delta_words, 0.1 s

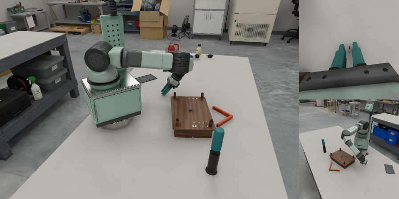R 82 668 1186, -58 82 -1, -1 0 100, 20. Camera 697, -1 52 85, 100 2 0

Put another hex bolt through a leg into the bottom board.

R right 2 down 1 tipleft 13
